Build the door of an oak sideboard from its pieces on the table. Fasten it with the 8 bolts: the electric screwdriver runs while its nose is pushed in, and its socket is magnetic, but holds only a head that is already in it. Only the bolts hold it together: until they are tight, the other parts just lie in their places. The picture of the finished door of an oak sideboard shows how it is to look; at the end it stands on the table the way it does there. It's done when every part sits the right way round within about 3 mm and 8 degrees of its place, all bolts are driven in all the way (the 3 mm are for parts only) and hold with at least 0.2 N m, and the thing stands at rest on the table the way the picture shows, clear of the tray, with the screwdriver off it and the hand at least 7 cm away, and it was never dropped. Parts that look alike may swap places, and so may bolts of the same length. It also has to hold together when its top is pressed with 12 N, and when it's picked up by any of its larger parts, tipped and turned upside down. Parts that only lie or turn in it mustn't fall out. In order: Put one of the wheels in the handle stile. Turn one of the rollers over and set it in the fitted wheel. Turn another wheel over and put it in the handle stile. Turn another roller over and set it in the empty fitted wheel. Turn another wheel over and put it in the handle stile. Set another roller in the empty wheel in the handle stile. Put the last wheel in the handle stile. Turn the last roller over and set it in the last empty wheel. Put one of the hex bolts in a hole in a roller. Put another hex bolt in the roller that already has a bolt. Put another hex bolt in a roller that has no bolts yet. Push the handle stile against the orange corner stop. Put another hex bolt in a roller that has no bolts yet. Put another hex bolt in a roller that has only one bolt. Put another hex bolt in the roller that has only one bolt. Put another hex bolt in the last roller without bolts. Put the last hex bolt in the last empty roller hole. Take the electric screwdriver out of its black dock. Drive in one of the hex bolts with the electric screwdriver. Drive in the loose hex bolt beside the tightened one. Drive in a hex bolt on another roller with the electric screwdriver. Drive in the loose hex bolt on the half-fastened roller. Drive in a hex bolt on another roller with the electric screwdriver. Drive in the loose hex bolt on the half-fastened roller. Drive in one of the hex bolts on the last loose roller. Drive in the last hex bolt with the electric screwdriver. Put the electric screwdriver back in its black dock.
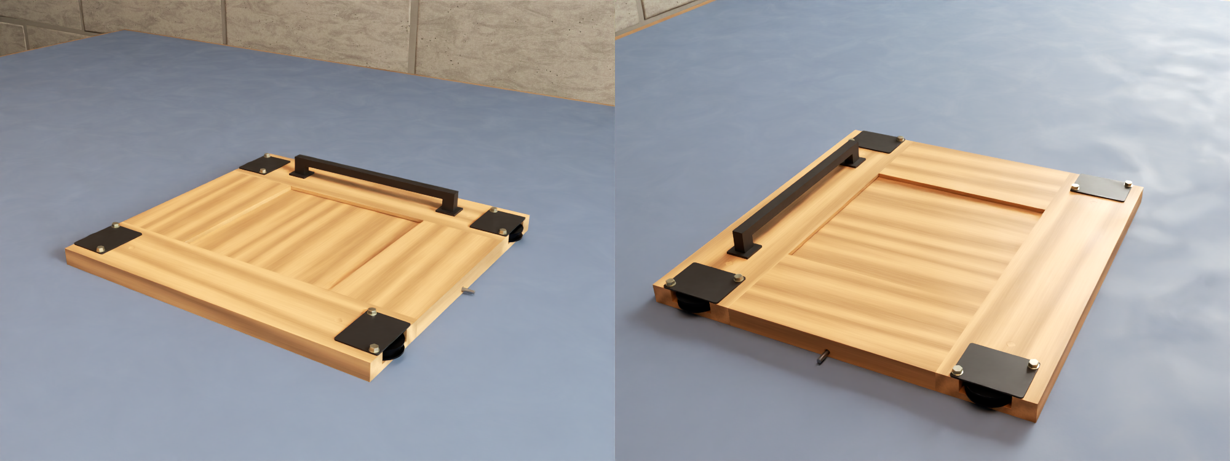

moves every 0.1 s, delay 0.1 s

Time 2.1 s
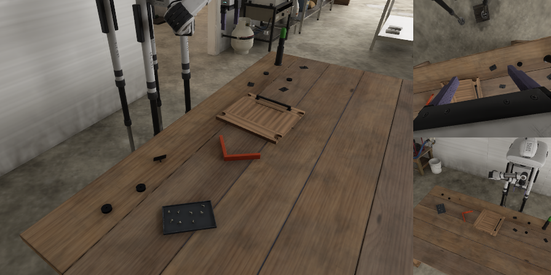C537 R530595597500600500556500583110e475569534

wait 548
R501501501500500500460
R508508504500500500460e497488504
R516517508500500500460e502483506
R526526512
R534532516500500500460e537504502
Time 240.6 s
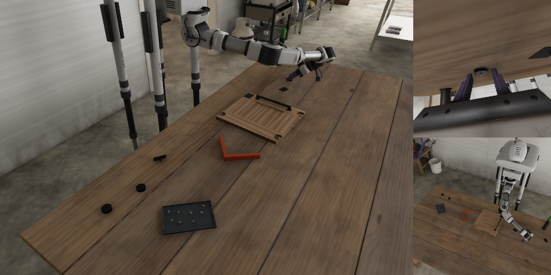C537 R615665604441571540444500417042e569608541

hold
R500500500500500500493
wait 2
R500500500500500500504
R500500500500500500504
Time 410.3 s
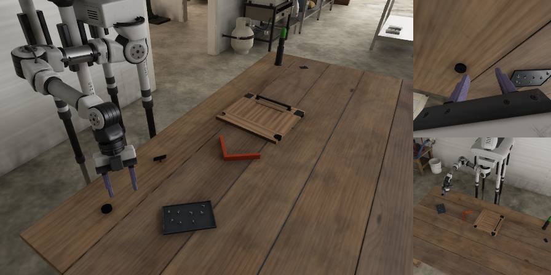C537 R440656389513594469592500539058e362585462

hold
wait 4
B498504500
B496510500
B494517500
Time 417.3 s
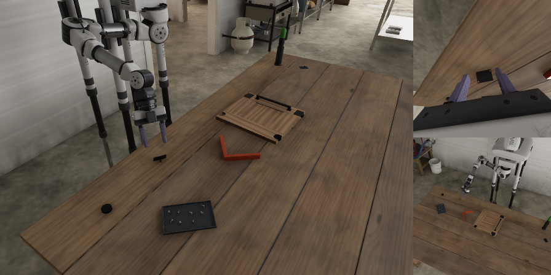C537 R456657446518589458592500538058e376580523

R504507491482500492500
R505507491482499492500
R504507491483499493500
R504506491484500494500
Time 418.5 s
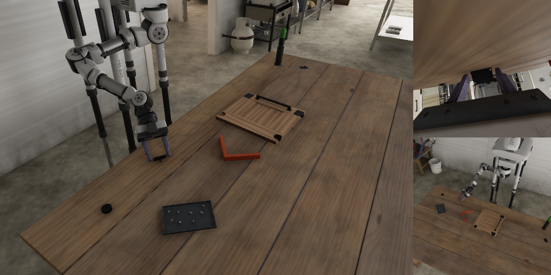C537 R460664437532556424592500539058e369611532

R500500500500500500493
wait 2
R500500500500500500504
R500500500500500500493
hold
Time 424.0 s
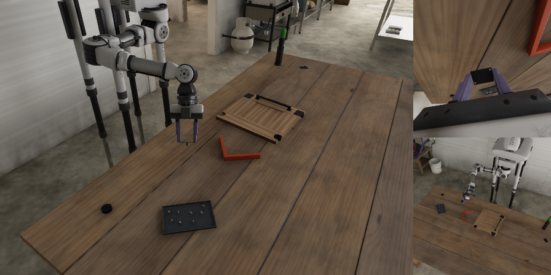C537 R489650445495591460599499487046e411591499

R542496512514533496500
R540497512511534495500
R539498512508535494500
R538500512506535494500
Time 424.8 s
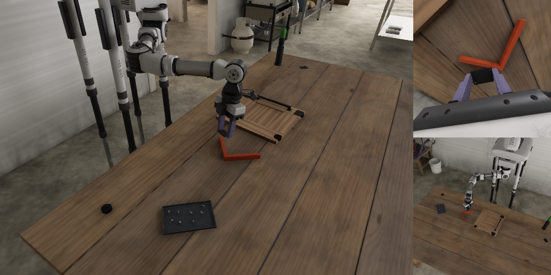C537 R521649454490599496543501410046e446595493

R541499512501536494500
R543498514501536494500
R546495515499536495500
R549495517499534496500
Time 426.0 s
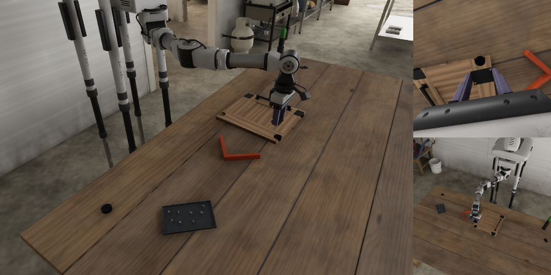C537 R570645469500600500439500421046e489594507

hold
hold
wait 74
R500502499
R499511498498500498500
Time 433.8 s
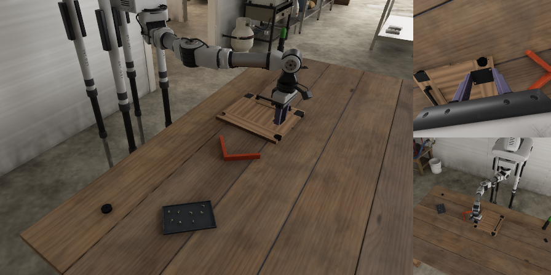C537 R571645469500600500438500422046e489594507

R499521498497500496500
R499527498496500495500
R499527500497500495500
R500522500498500496500
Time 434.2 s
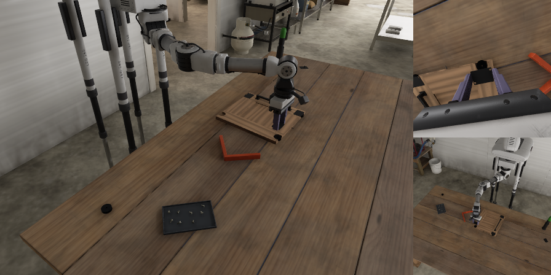C537 R571653468504600496438500422046e484598504

R500516500
R500510500
R499507500499500500500
R499504500
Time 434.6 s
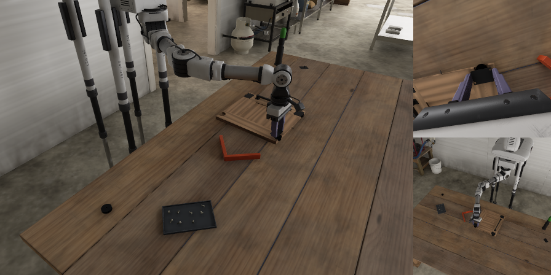C537 R570660469508600495438500422045e481603502

R500503500
R500502500
hold
hold
hold
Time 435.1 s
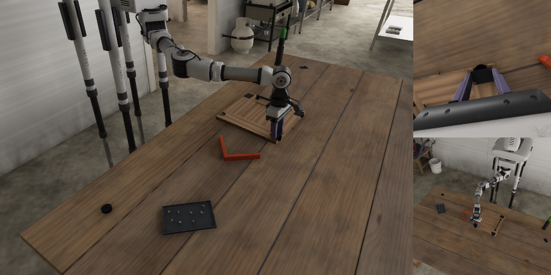C537 R570661468508599494438500422046e480603502

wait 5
R501502500
hold
R501502501
hold
R500502501
R499502501
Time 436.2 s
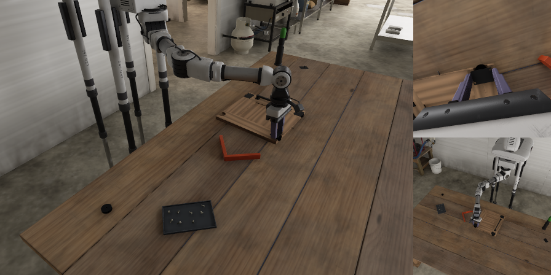C537 R570661468508599493438500422046e481603502

hold
R499501500
hold
R498501499
R499501499
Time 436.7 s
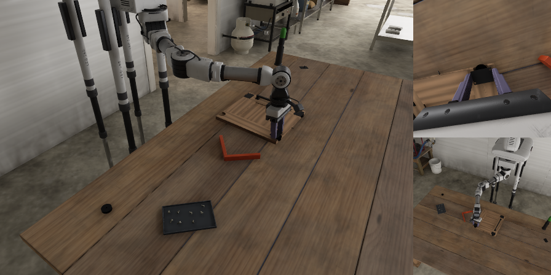C537 R570661469508599494438500422046e480603502

hold
R501501500
R502501500
hold
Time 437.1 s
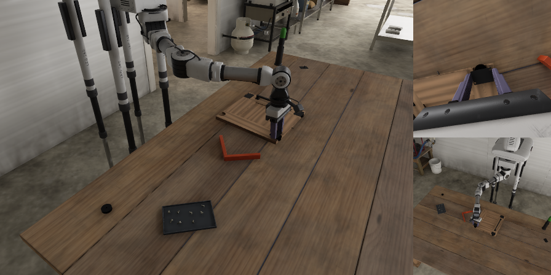C537 R570661468508600494438500422046e481603502

hold
R501501501
hold
hold
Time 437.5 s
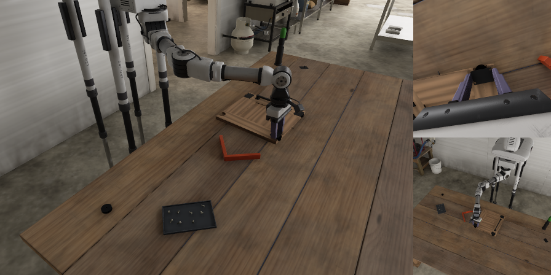C537 R570661468508600494438500422046e481603502

R499501500
hold
hold
hold
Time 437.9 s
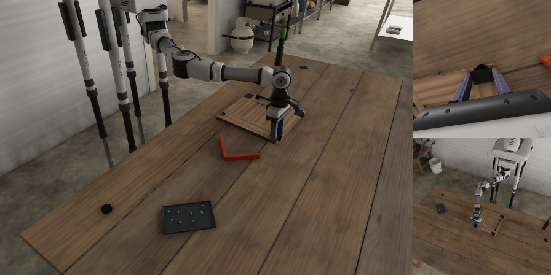C537 R570661469508600494438500422046e481603502

hold
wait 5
R500501500
R500502499
R501504499
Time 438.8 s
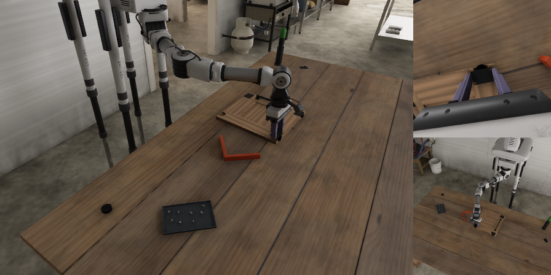C537 R570661469508600494438500422046e481603502

R501504499
R500504500
R500503500
R500503500
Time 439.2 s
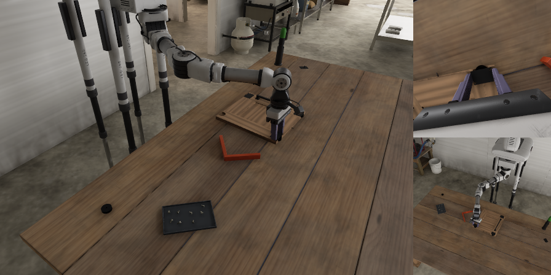C537 R571663468508600494438500422046e481604503

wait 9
R500502501
hold
hold
hold
R499501501
hold
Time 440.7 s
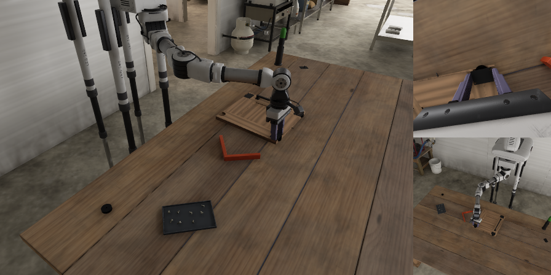C537 R571663468508599493438500422046e481604502

hold
R500501500
hold
R500501499
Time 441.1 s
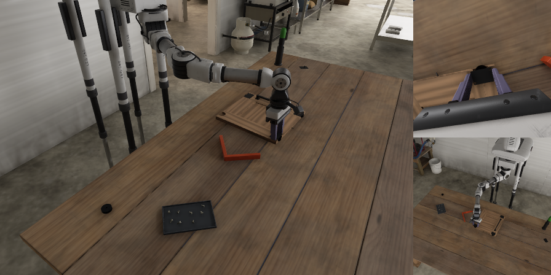C537 R570663468508600494438500422046e481604502

hold
R501501499
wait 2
R501502500
hold
R501502501
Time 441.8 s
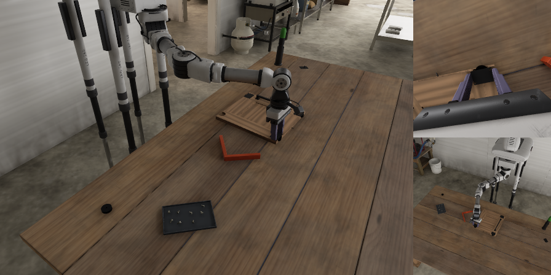C537 R571663468507600494438500422046e481604503

R500502501
R500502500
hold
hold
hold
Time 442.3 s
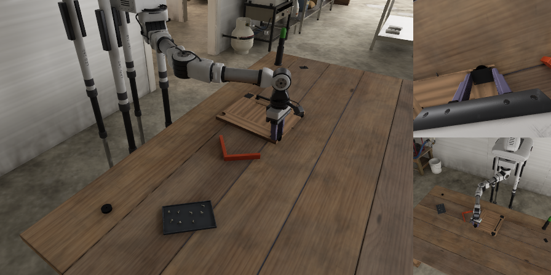C537 R571663468508600493438500422046e481604503

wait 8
R501502501
hold
R500502502
R499502501
hold
hold
R499501499
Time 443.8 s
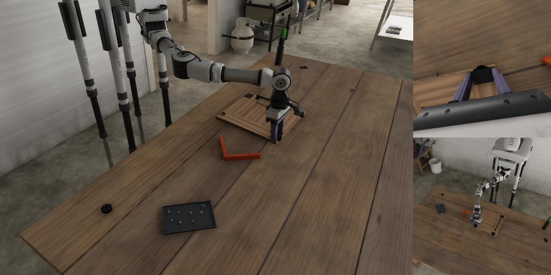C537 R571663469508599494438500422046e481604502

hold
R499501498
hold
R500501498
hold
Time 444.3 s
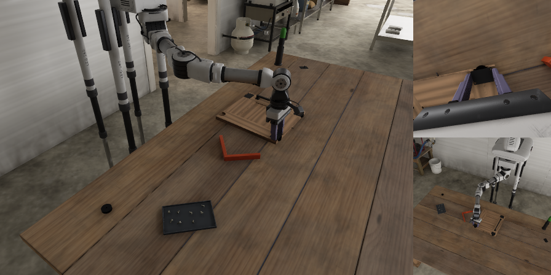C537 R571663468508600494438500421046e481604503

R501501499
hold
R501501500
hold
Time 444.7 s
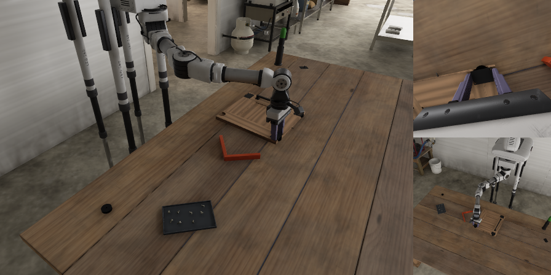C537 R571663468507600494438500422046e481604503

R500501500
hold
R499500500
R499500500
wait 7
R500500500500500500514
R500500500500500500504
hold
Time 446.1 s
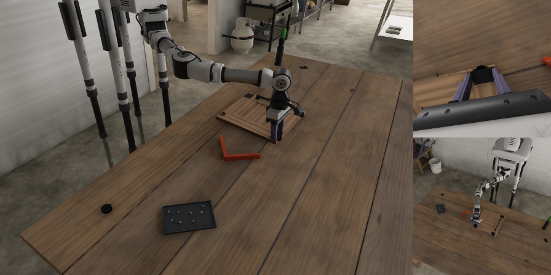C537 R571663469508599494438500422046e481604502

hold
hold
hold
R500500500
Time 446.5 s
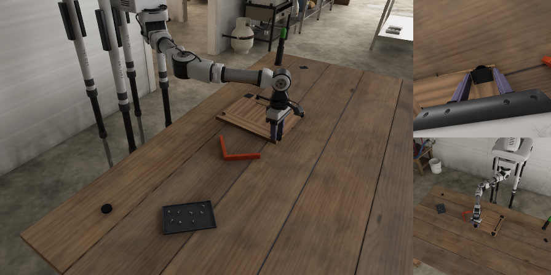C537 R571663468508599494438500422050e481604502

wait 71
R500499500
R500494500
R499487499
R495482498
R489481497500500501493
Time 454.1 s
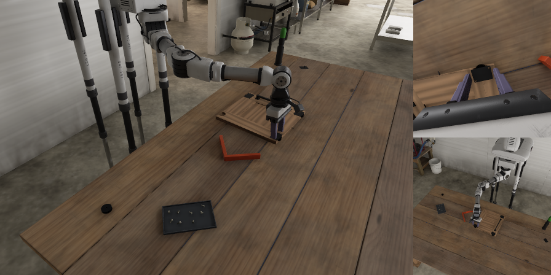C537 R570659468508599494438500422050e480602502

R475483494501500501500
R461484491501499501500
R451486488501499501500
R448488487501499501500
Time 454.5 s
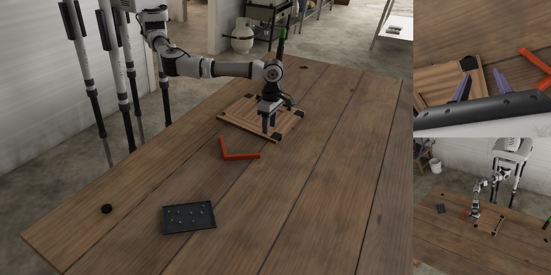C537 R556652465507600494439500421043e466599497

R447491485502499502500
R446493485
R446496485501499501500
R445498486501499501500e454504498
